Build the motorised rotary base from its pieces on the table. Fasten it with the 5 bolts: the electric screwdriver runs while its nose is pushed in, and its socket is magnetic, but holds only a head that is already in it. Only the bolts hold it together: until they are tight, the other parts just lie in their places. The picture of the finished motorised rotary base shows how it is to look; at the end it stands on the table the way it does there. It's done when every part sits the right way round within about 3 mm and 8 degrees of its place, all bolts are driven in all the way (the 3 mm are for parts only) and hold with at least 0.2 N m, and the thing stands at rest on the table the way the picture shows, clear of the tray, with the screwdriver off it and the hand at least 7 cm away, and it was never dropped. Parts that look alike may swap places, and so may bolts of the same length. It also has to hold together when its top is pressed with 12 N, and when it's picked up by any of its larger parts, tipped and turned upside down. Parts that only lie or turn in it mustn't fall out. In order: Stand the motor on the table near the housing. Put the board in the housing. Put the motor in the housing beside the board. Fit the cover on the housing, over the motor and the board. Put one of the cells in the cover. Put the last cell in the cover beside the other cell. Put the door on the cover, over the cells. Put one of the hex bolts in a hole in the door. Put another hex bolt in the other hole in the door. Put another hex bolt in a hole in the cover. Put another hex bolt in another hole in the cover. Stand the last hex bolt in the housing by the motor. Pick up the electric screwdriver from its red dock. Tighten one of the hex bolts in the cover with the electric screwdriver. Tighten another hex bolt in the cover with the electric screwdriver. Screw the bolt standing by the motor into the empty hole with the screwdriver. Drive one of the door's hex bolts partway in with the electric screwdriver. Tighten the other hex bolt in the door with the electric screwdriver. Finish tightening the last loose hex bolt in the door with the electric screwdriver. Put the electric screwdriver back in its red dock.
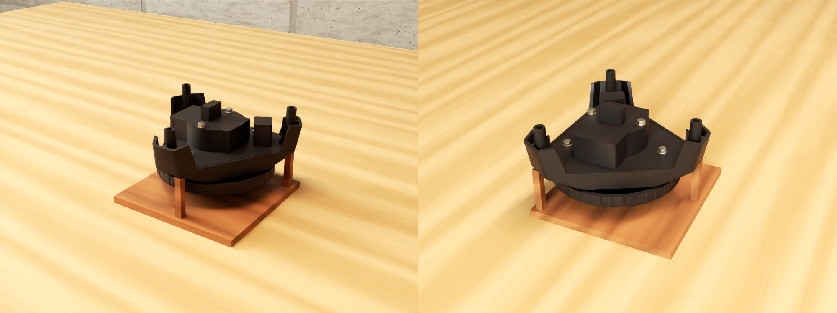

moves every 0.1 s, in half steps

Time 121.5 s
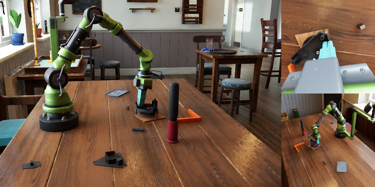C515 R501607607488599494455500589001e450502590

R500508500
R500508500
hold
R500502497
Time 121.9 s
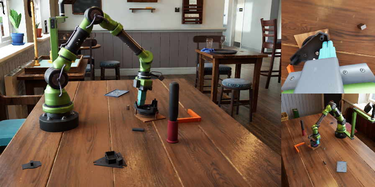C515 R501608608488599495455500589001e450502590

R502502496
hold
R502502499
R503500500500500497500
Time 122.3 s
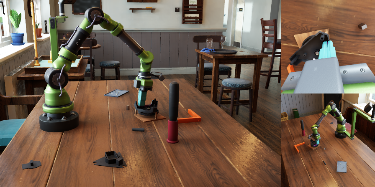C515 R502609607488599495455500589001e451503590

R504500499
R503500500502502496500
R503500500502502493500
R500500500504500492500
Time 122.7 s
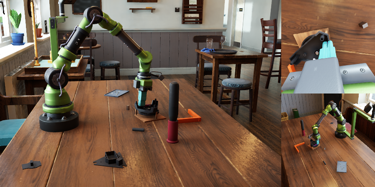C515 R502609607492600496456500590001e450502590

R500500500504500489500
R500502500504500489500
R502502499504500492500
R502504499504500495500
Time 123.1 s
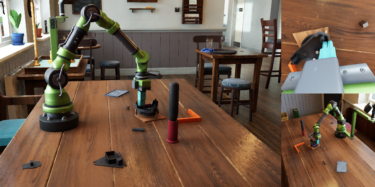C515 R502609607499600500456500590001e447500588

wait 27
R500502500
R500498500
R500496500
R500492500497500502500
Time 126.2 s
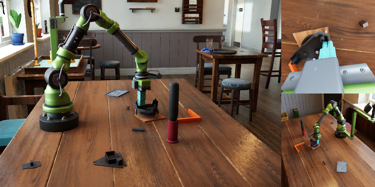C515 R502608607499600500456500590001e446500588

R500492500496502508500
R499494498494502512500
R499496498494502512500
R498498501496502511500
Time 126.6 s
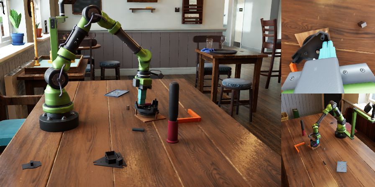C515 R502607607492600496457500590001e448501589

hold
hold
hold
hold
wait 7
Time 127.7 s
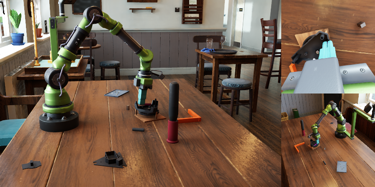C515 R502607607489599495458500591001e449502590

hold
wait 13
R500502500
R500504500498500501500
R500506500
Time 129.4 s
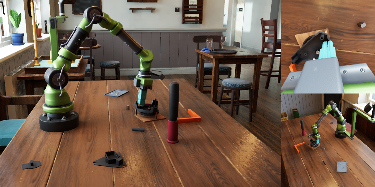C515 R502607607489599495458500591001e450502590

R502508499
hold
R500504497
hold
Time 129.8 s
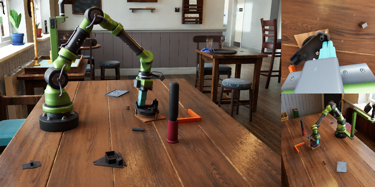C515 R502608607489599495457500590001e450503590

R500502497
R503502498
hold
hold
R503500500500500497500
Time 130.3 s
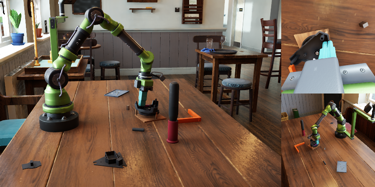C515 R502609607489599495457500590001e451503590

R504500499502500493500
R502500499504500492500
R500500500505500491500
R500500500504500489500
